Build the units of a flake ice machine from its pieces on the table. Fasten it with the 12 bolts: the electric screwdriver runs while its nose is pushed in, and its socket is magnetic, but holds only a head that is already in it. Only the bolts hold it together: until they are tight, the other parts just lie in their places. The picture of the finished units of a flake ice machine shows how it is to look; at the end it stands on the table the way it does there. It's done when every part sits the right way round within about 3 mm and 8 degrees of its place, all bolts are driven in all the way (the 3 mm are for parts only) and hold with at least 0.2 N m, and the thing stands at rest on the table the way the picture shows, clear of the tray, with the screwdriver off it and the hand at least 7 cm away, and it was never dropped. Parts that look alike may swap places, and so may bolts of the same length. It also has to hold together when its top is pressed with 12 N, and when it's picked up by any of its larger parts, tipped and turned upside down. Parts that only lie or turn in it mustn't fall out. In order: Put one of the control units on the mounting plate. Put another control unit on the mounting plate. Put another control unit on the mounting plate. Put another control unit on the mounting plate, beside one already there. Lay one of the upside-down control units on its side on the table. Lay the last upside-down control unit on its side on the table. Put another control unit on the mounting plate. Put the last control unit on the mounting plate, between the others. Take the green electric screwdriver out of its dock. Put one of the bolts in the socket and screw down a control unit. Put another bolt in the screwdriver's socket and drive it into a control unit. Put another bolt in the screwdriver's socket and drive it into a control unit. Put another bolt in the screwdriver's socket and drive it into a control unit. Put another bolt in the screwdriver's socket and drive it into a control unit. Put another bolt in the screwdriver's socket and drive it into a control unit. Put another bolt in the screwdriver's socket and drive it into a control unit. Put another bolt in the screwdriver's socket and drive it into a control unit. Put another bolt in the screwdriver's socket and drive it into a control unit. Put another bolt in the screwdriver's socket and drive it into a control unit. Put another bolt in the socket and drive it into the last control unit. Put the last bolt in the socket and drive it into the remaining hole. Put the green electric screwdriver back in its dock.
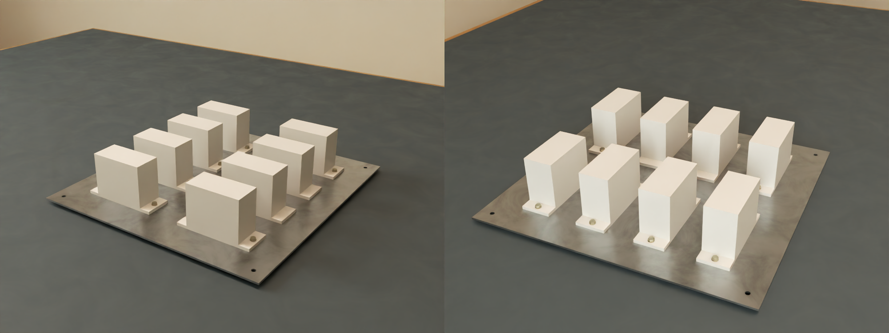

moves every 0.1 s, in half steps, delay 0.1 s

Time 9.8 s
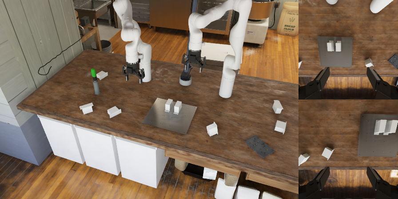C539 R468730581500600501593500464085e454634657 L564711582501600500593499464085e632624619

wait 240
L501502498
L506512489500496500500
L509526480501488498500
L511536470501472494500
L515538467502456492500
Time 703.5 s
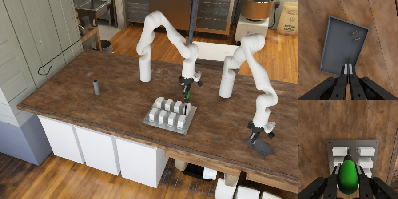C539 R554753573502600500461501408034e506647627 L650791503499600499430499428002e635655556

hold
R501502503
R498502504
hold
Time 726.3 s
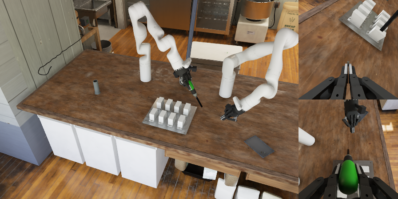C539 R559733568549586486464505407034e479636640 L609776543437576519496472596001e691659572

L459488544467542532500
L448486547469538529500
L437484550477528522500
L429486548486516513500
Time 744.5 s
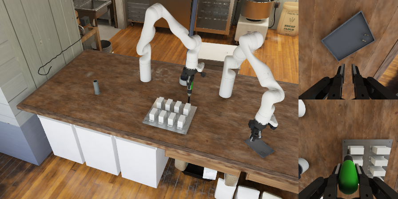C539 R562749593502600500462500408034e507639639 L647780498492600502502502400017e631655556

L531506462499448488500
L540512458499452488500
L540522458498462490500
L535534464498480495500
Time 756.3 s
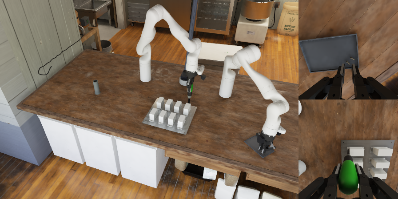C539 R562754591502600499462500408034e508641637 L658790487501600499538499407017e629667546

R500512500
hold
hold
hold
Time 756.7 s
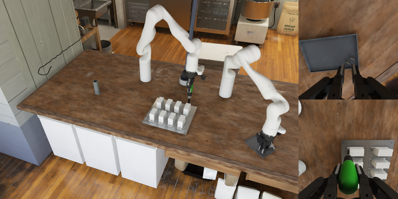C539 R562754591502600500462500408034e508641636 L658790487501600499538499407017e629667546

hold
hold
R497512501
hold
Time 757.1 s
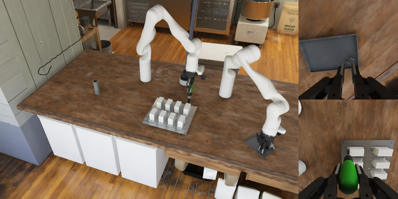C539 R562754591502600500462500408034e508641637 L658790487501600499538499407017e629667546

hold
hold
R500512500
hold
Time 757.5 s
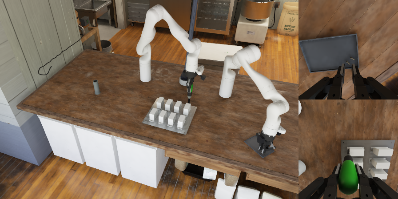C539 R562754591502600500462501408034e508641636 L658790487501600499538499407017e629667546

hold
hold
hold
hold
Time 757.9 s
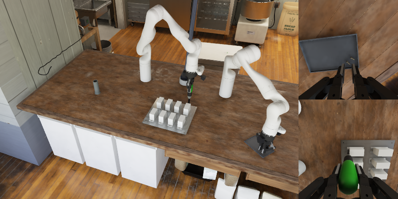C539 R562754591502600500462501408034e508641636 L658790487501600499538499407017e629667546

R499512502
hold
hold
hold
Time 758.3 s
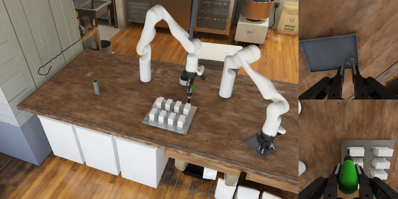C539 R562754591502600500462500408034e508641636 L658790487501600499538499407017e629667546

hold
hold
R500512500
L500502500
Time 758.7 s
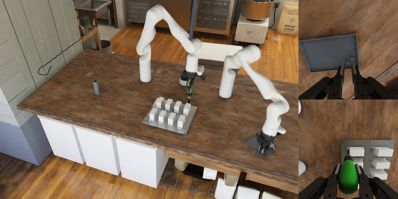C539 R562754591502600500462500408034e508641636 L658790487501600499538499407017e629667546

L498506499
L498512499
L498514499
L500514500
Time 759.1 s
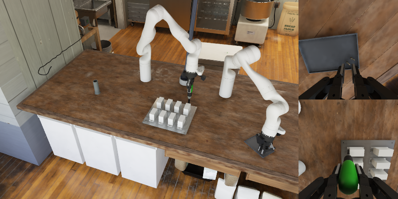C539 R562755591502600500462500408034e508641636 L657792487500600499538499407017e629669545

R497512501 L499514502
L501514503
L500510500
L500510500
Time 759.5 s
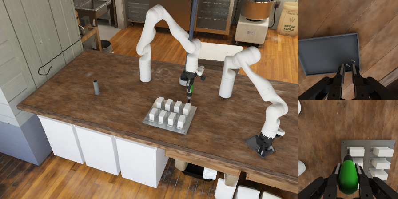C539 R562755591502600500462501408034e508641636 L657794487500600499538499407017e629669545

L500512500
R500512500
R500512500500502500500
hold
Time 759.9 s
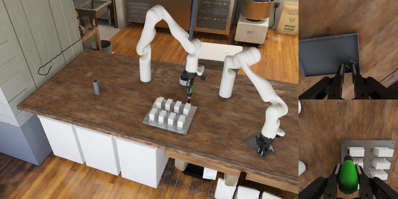C539 R562755591502600500462501408034e508641636 L658795487501600499538499408017e629670544

L497506501500500500491
L497506501500500500491
L497506501500500500492
L498508504502500501495
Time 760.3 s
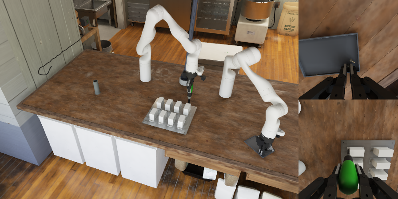C539 R562755591502600500462500407034e508641636 L658795487501600499538498408006e629670544

hold
hold
hold
hold
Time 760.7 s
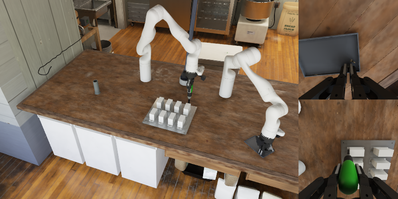C539 R562755591502600500462500407034e508641636 L658795487500600499538499408005e629670544

L499502502
L498492504
L499486511
L501482519
L502490526
L501502528
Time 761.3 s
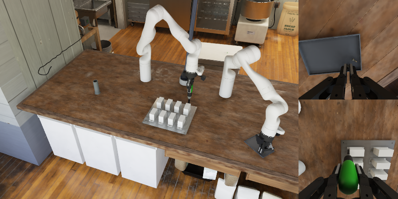C539 R562755591502600500462500407034e508641636 L658792490500600499538499408005e629666547

L499508520
L499512511
L501510503500500500514
L502506501500500500511
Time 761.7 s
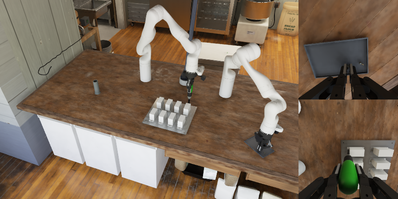C539 R562755591502600500462500407034e508641636 L658794493500600499538499408005e629666547

hold
hold
L498496499
L498488499
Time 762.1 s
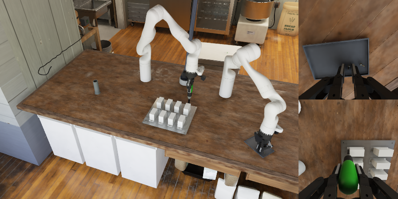C539 R562755591502600500462500408034e508641636 L658794493500600499538499408017e629666547

L497480496500494500492
L496482495500484500500
L494490494500478500500
L496494495500482500500
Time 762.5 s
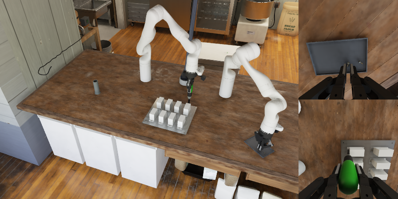C539 R562755591502600500462500407034e508641636 L657791493500600499545499411008e627665548

L499496497500488500500
hold
hold
hold
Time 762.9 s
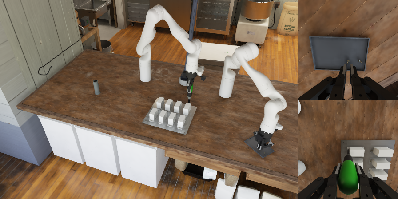C539 R562755591502600500462500407034e508641636 L657790492500600499551499414008e627665548

hold
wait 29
L499502502500508500500
L497504501500520500500
L496506503501530498500
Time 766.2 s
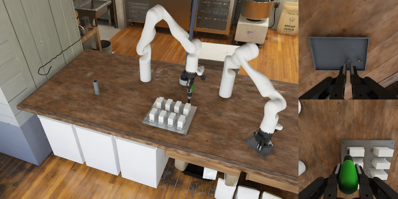C539 R562755591502600500462500408034e508641636 L656791492500600499545499411008e627665548

L495506502501532498500
L495508502500532500500
L497508501500532500500
L499510502500524500500
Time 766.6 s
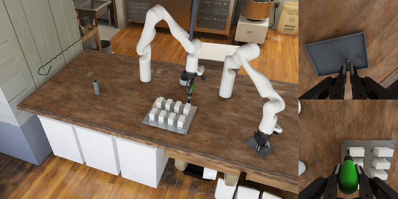C539 R562755591502600500462500408034e508641636 L656792492501600499524499403008e629664548

L497512501500512500500
L500514500
L500510500
L500506500
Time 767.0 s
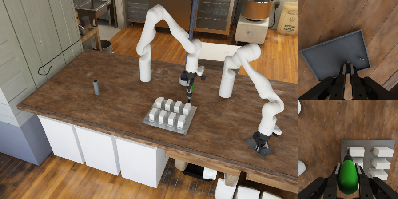C539 R562755591502600500462500407034e508641636 L655795492501600499518499402008e629665547

L500504500
hold
L500506500500500500492
hold
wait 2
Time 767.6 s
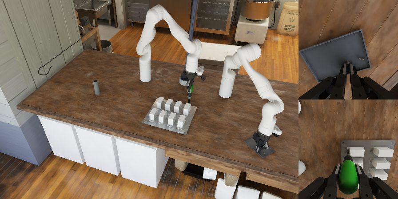C539 R562755591502600500462500408034e508641636 L655795492500600499518499402002e629665547

L499500502
hold
hold
L500506500
hold
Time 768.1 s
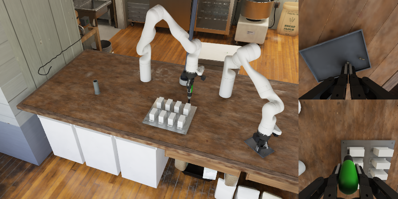C539 R562755591502600500462500408034e508641636 L655795492501600499518499402001e629665547

hold
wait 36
R499510502 L500504500
R499498502 L499492502
R499482502 L494476506
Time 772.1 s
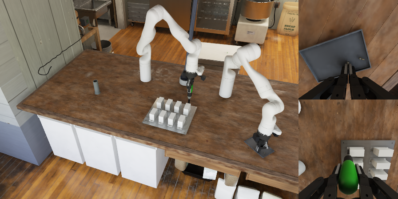C539 R562754591502600500462500408034e508641637 L655795493501600499518499402001e629665548

R500460500 L481456519501508503500
R501434498 L469448533501516503500
R503418495 L460462545502532505500
R499426497 L460478545502546510500
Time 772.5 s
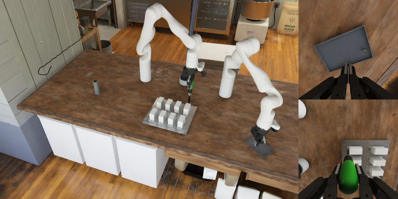C539 R562743591502600500462500408034e506639640 L650786498498600499506499400001e628657555

R497438485498500495500 L468490539501552514500
R495452468496500486500 L472492531501552514500
R490474454493500474500 L474494527500552513500
R491486450490500463500 L474494527499552515500
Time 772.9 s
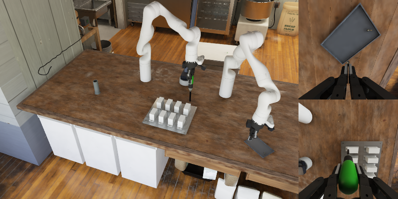C539 R561734586511599497462502407034e500637642 L643784505489599503469499405001e635652559

R491494448487500457500 L477494526496552516500
R492496446488500455500 L475492525496552516500
R492494446488500459500 L474492527494552515500
R492494451489502465500 L476492528493550517500
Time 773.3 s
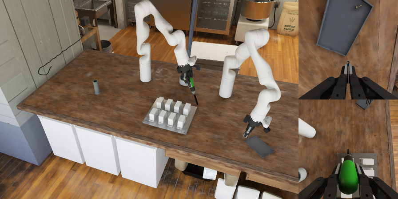C539 R560733575540591489463504407034e485635643 L638783511480598505436491424001e643650561

R493496462493502476500 L477494526492550516500
R493496471496500486500 L477496526491550518500
R497496485 L475496525491550518500
L477494522489550517500
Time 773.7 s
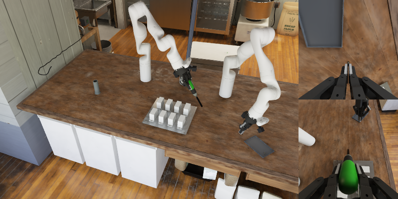C539 R559733569550585486464505407034e479636640 L633782516471595508415478453001e651648564

L476494524488550518500
L477496526486548518500
L477496526485548519500
L473494526483548518500
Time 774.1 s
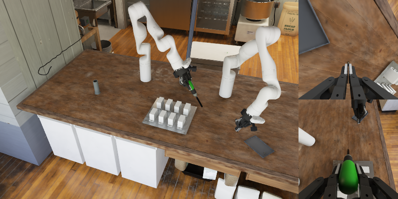C539 R559733569550585485464505407034e479636640 L627780521463592511407464488001e658648566

L476494524483548518500
L477494526483548518500
L478494524482548520500
L478492524480546521500
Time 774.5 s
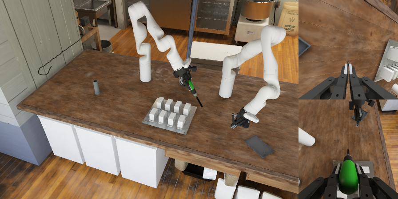C539 R559733569550585485464505407034e479636640 L622779526455588513415453525001e666649567

L476494528477546522500
L475494530477546522500
L474492527477548522500
L475492525474548523500
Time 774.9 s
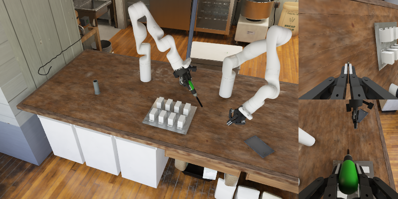C539 R559733569550585485464505407034e479636640 L617777532447583516438449559001e676651569

L476494528472546523500
L475494530472546523500
L473492529469546524500
L472494531469546524500
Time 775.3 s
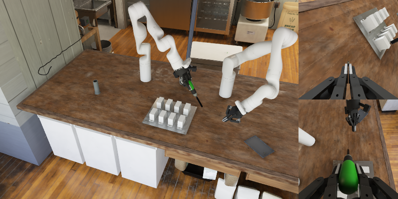C539 R559733569550585485464505407034e479636640 L612776538440578518471457586001e686656571

L472494531468546526500
L471492532465546527500
L465492536463544528500
L459492544463542528500
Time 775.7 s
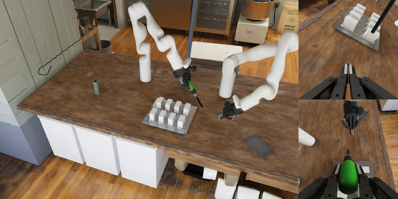C539 R559733569550585485464505407034e479636640 L605774545432571521508479597001e698664572

L448490551470534523500
L438488553477524517500
L434490547486514509500
L441496534
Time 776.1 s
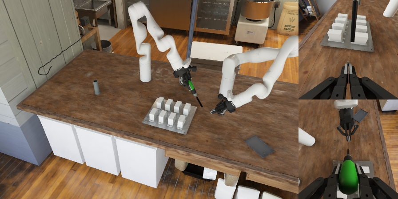C539 R559733569550585485464505407034e479636640 L593772556428566522528498596001e702670570

L453498520
L467498512
L482500504
L495500502
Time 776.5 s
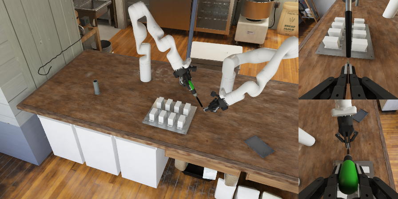C539 R559733569550585485464505407034e479636640 L586772559428566522529499596001e698669567

L500500500
hold
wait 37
R501502498
R505506498
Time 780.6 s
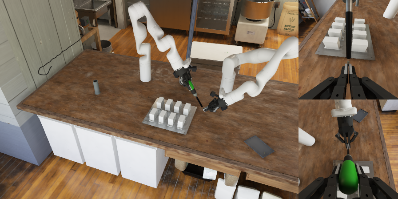C539 R559733569550585485464505407034e479636640 L586772559428566522528499596001e698669567

R508508498
R507506499
R504506497
R505508498
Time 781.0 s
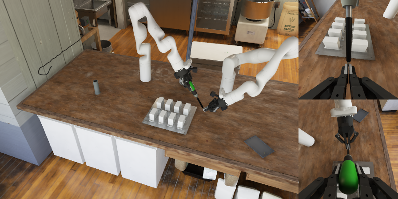C539 R560735568550585485464505407034e480637639 L586772559428566522528499596001e698669567

R505506498504508497500
R504504500511518497500 L500498500
R502502501516526495500
R501500503516530495500
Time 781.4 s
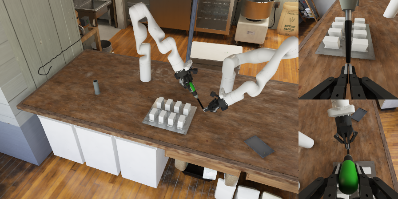C539 R561735568550585485456510411034e481637639 L586772559428566522528499596001e698669567

R499500502516532495500
R502500501518532496500
R500498500518532496500
R499500502517532493500
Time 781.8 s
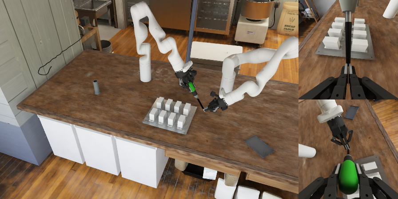C539 R561735568549586485438523425034e483636640 L586772559428566522528499596001e698669567

R499500502516530495500
R500500500518530496500
R500500500518530496500
R500500500519532494500
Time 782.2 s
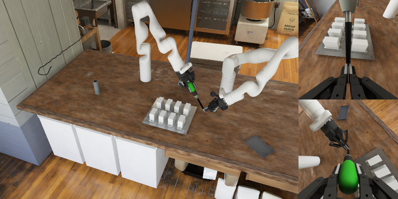C539 R562735568549586484424533445034e485636641 L586772559428566522528499596001e698669567

R499500502518532496500
R502498501518530496500
R500498500516530495500
R500500500516530495500
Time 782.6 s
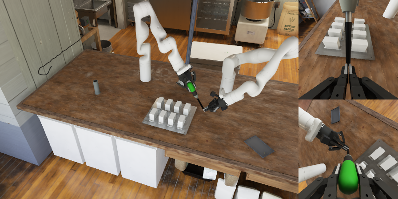C539 R562735568549586484415542468034e487635642 L586772559428566522528499596001e698669567

R502500501518532496500
R502500501518532496500
R500500500518530496500
R500500500516530495500
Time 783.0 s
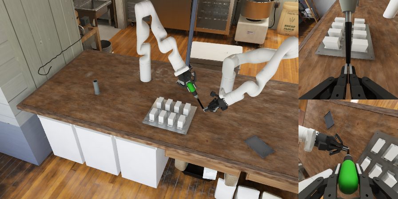C539 R563735568548586483412548494034e490635643 L586772559428566522528499596001e698669567

R500500500519530494500
R502498501519532494500
R503498499516532495500
R502500501516530495500
